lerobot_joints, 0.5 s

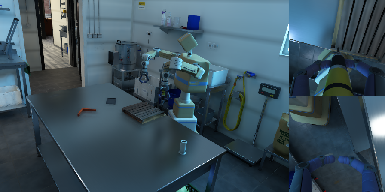R joints 101 45 -107 99 -79 5 138, 400 -333 122, 1 0 -100, 100 9 1, 6, tips 0 -12 130, 0 11 130. L joints 115 31 -115 131 -70 8 -35, 297 229 156, -1 4 -100, 74 -67 -3, 23, tips 0 22 130, 0 -18 130. Torso joints 483. Base. Camera 769 1984 894, -15 -92 -37, -99 14 7
{"right_j1.pos": 100.9, "right_j2.pos": 45.0, "right_j3.pos": -106.8, "right_j4.pos": 99.1, "right_j5.pos": -78.6, "right_j6.pos": 4.6, "right_j7.pos": 138.2, "right_grip.pos": 5, "right_thumb_x.pos": 0.0, "right_thumb_y.pos": -11.6, "right_thumb_z.pos": 129.5, "right_index_x.pos": 0.0, "right_index_y.pos": 10.8, "right_index_z.pos": 130.3, "left_j1.pos": 115.4, "left_j2.pos": 30.9, "left_j3.pos": -114.5, "left_j4.pos": 131.3, "left_j5.pos": -69.8, "left_j6.pos": 8.2, "left_j7.pos": -35.2, "left_grip.pos": 18, "left_thumb_x.pos": 0.0, "left_thumb_y.pos": 21.8, "left_thumb_z.pos": 129.5, "left_index_x.pos": 0.0, "left_index_y.pos": -18.0, "left_index_z.pos": 129.7, "t1.pos": 482.7, "forward.pos": 0.0, "left.pos": 0.0, "turn_left.pos": 0.0}

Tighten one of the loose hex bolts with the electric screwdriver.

{"right_j1.pos": 100.9, "right_j2.pos": 45.0, "right_j3.pos": -106.8, "right_j4.pos": 99.1, "right_j5.pos": -78.6, "right_j6.pos": 4.6, "right_j7.pos": 138.2, "right_grip.pos": 5, "right_thumb_x.pos": 0.0, "right_thumb_y.pos": -11.8, "right_thumb_z.pos": 129.6, "right_index_x.pos": 0.0, "right_index_y.pos": 10.7, "right_index_z.pos": 130.4, "left_j1.pos": 115.3, "left_j2.pos": 30.7, "left_j3.pos": -114.4, "left_j4.pos": 131.6, "left_j5.pos": -69.8, "left_j6.pos": 8.1, "left_j7.pos": -34.7, "left_grip.pos": 7, "left_thumb_x.pos": 0.0, "left_thumb_y.pos": 2.8, "left_thumb_z.pos": 119.5, "left_index_x.pos": 0.0, "left_index_y.pos": 11.0, "left_index_z.pos": 106.8, "t1.pos": 482.6, "forward.pos": -0.1, "left.pos": 0.2, "turn_left.pos": 0.0}
